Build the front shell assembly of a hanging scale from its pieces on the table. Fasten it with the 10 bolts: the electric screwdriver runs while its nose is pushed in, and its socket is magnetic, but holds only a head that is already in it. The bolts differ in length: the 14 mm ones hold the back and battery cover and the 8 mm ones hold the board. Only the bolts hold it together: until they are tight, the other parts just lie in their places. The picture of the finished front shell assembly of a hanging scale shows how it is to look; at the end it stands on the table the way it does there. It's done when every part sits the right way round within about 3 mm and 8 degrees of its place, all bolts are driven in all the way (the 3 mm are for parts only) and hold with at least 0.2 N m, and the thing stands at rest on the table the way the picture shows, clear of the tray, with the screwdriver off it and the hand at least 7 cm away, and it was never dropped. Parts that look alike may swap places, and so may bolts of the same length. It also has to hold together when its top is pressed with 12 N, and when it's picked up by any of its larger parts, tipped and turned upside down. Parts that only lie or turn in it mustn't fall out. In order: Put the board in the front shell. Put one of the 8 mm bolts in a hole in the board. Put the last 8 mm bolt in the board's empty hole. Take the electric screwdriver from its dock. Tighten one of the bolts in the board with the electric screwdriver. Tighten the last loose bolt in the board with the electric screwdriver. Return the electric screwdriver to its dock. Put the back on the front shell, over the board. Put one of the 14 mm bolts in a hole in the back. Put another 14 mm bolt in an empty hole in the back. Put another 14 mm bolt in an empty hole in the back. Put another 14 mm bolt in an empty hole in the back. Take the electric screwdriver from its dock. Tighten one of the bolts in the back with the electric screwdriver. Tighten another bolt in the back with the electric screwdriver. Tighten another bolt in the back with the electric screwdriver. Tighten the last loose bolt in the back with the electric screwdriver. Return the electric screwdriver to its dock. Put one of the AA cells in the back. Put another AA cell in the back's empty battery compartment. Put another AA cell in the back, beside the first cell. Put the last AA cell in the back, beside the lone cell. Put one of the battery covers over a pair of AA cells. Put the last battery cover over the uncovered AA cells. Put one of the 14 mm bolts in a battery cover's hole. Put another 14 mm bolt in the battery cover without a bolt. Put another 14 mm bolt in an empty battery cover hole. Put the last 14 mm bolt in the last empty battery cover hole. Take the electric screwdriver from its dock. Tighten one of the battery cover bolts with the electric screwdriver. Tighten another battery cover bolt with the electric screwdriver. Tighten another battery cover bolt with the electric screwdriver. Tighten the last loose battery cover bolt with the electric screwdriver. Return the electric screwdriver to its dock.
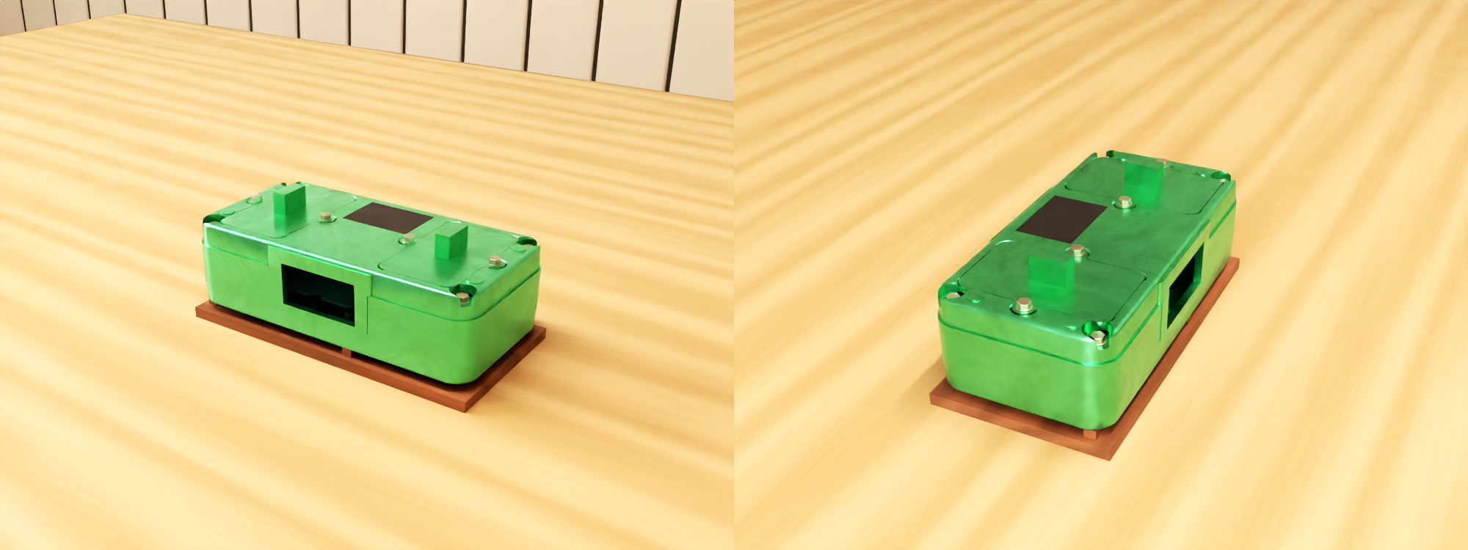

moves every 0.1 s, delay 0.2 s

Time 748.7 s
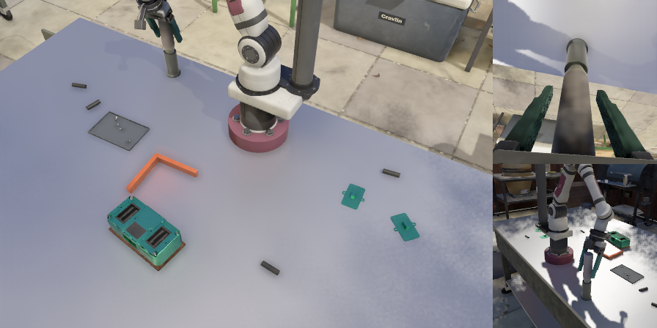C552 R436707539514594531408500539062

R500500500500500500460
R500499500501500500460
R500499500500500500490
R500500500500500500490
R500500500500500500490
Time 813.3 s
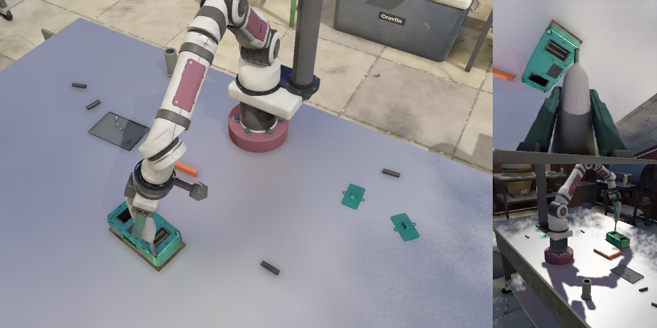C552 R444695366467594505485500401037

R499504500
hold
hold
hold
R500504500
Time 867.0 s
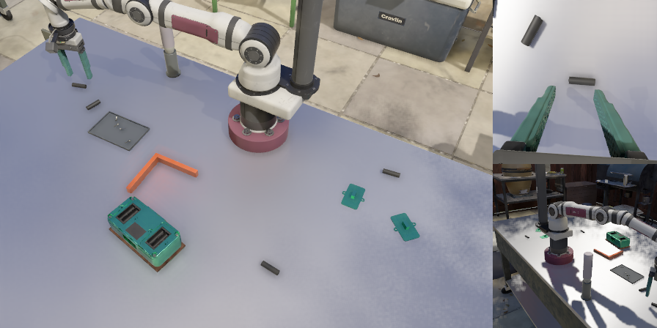C552 R367729521500600500402500522054

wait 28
R499501500
R497505499500500502500
R495509498501499503500
R494511497501500504500
R494511497501500504500
R496509499
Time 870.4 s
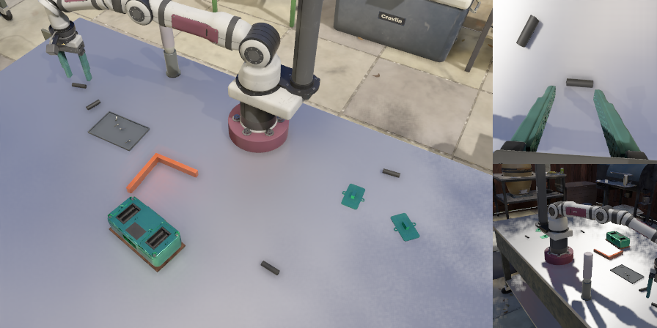C552 R365732520497600501402497521054

R498507500501500501500
R499507500
R499506500
hold
R500501500
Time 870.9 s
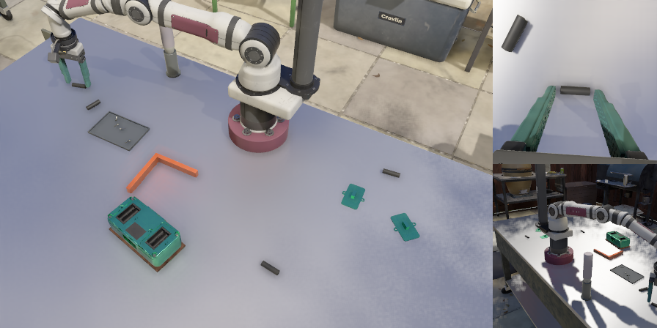C552 R364736519494600502403494522054

R500501500500500501494
hold
hold
R500499500500500500494
hold
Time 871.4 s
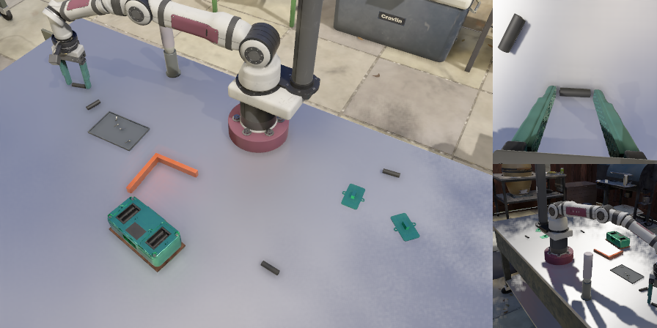C552 R364737519493600502403493522048

R500500500500500500494
hold
hold
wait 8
R502500499
R507500498
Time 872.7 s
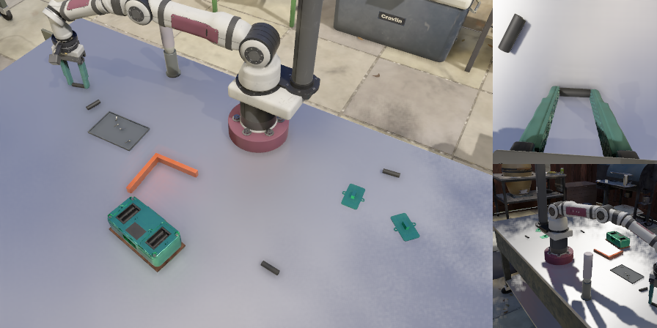C552 R364737519493600502403493522044

R511500496
R513500496
R510500496
R505500498
R502500499500500499514
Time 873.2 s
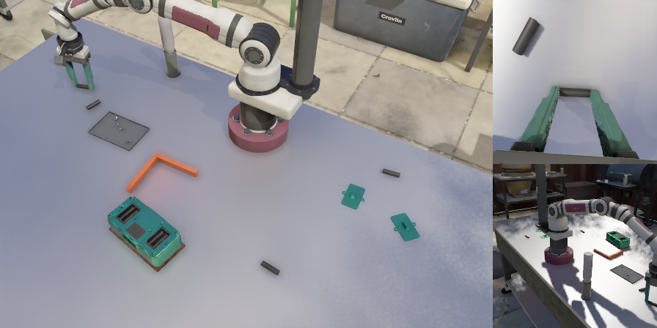C552 R369737518493600502403492521044

R501500500500500499510
R500500500
hold
hold
hold
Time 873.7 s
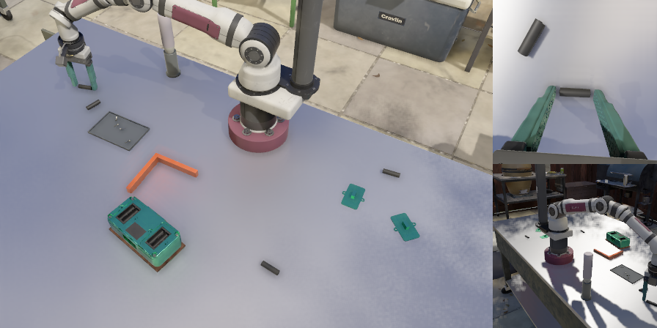C552 R369737518494600502403494522054

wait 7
R500499500
R500497500499500498500
R500494500498500496500
R500494500498500496500
R500494500499500497500
hold
R500499500500500499500
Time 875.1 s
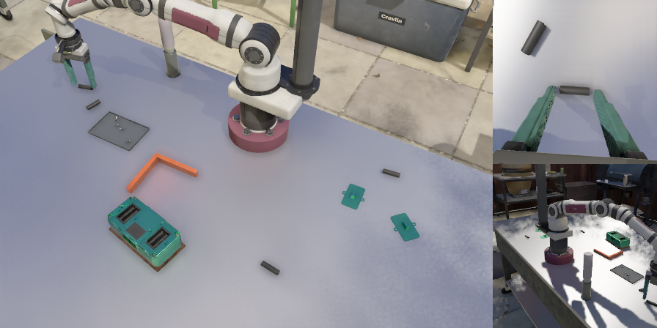C552 R369735518499600500402499522054

hold
hold
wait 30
R500501500
R500503500
R500504500
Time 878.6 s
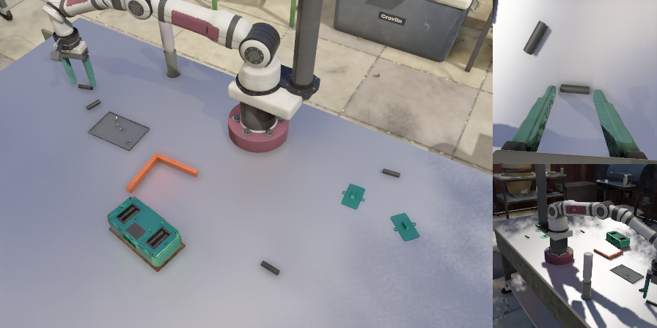C552 R369734518500600500402500522054

R500505500
R499505500
hold
hold
hold
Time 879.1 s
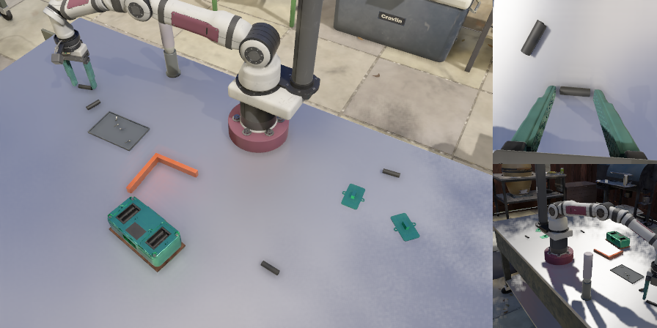C552 R369736517500600500402500522054

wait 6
R500500500500500500494
hold
hold
R500500500500500500494
hold
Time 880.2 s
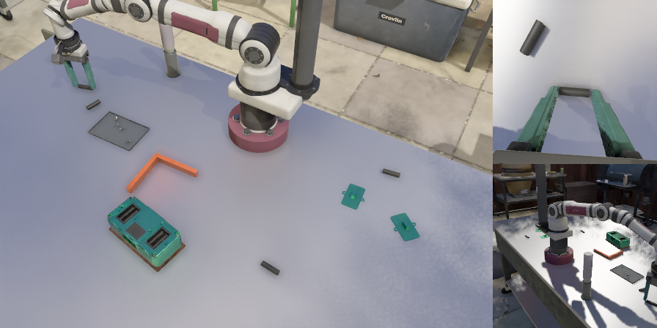C552 R369736517500600500402500522048

R500500500500500500494
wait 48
R500499500
R501495500
R501490499
R501483498500499500500
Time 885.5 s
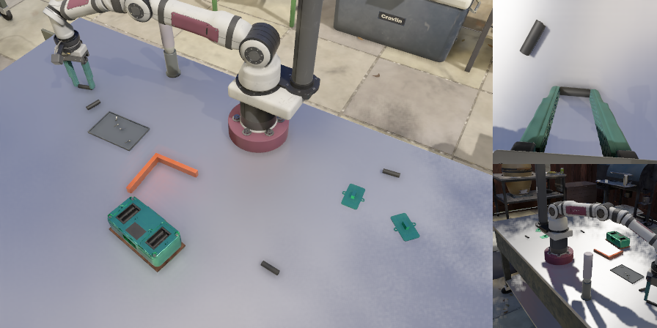C552 R369736517500600500402500522043

R504477493500497499500
R508471483500495499500
R513471472499492500500
R518477462499489499500
R521484456500488499500
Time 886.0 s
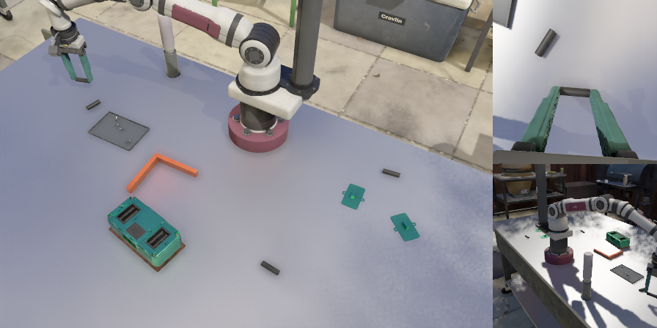C552 R371724512500600500401499516043

R522489454500488499500
R523492452499488499500
R522495451499488498500
R522497451499488498500
R522497452499488499500
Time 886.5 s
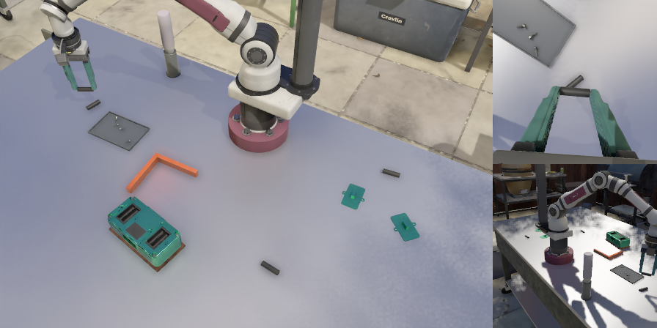C552 R383717489499600501400499494043

R522497452499488499500
R522498451499488499500
R522498451499488499500
R522498451499488499500
R522497452499488499500
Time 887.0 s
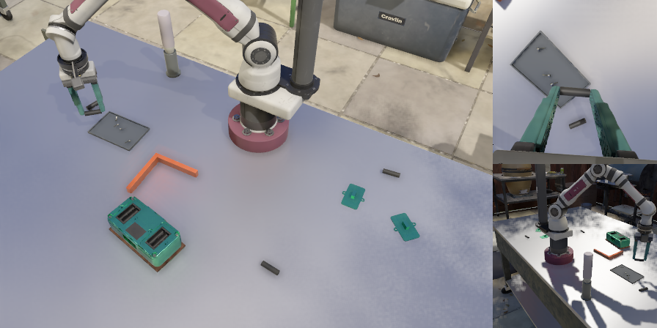C552 R394716463500600501404500472043

R522497451499488499500
R522497450499488499500
R521497451499488499500
R522497452499488500500
R522497452498488500500
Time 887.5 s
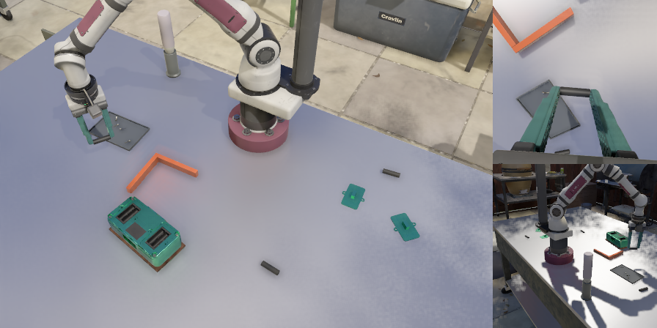C552 R406714436500600501413501451043

R521497452498488499500
R521498451499488499500
R522500452499488499500
R521502455499489499500
R518504462499491500500
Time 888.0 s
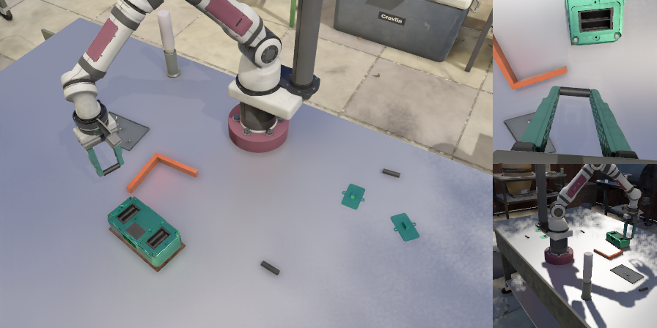C552 R418712411500600501426500433043

R513508470499493500500
R509512478499496499500
R506515487499498499500
R503515493
R501513497
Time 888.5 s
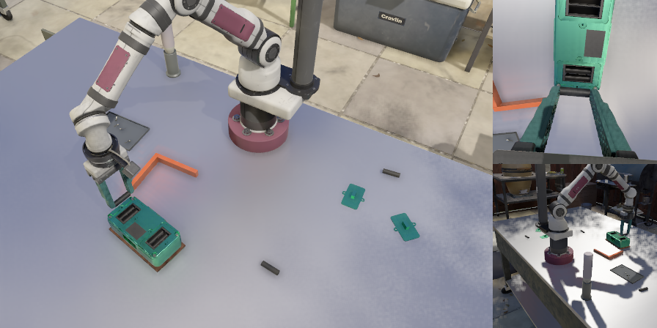C552 R426717395501600501435501424043

R500509499
hold
hold
hold
hold
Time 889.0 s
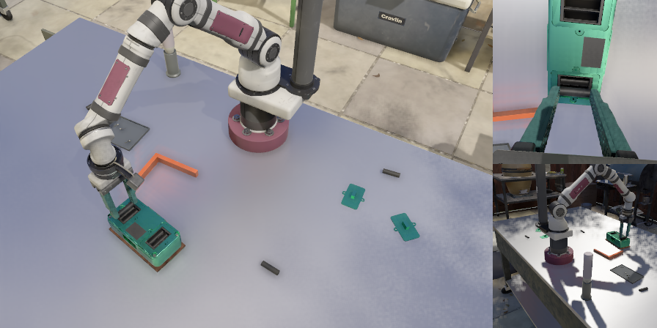C552 R426721393501600500436501424043

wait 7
R500502500
R500503500
R500503501
R500503501
R500502500
hold
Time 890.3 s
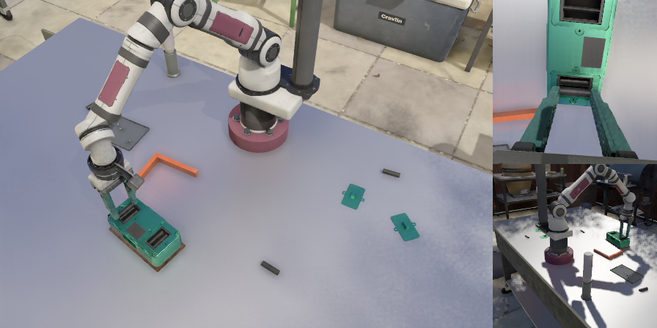C552 R426723394501600500436501424043

hold
R500500500499500501500
hold
R500500500500500500500
hold
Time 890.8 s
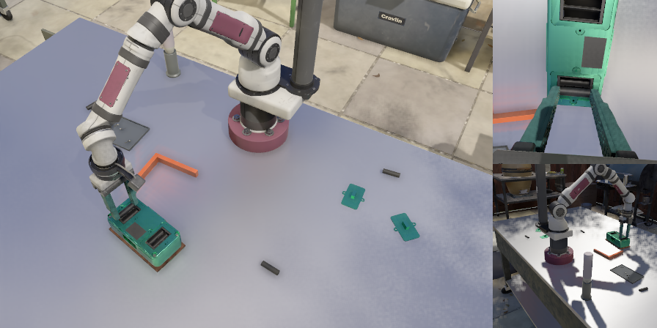C552 R426723394500600499436499424043

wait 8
R500501500
R500503500
R500503500
R500503500
R500503500
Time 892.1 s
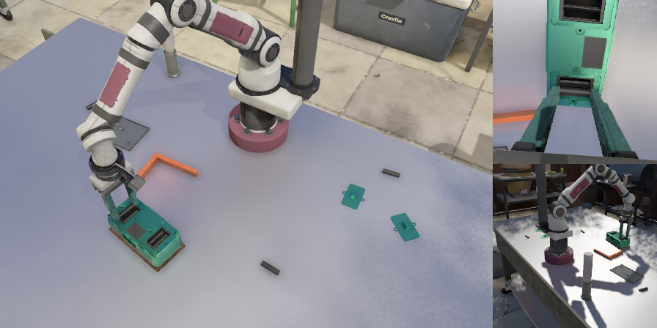C552 R426724394500600500436500424043

R500503500
hold
hold
hold
hold
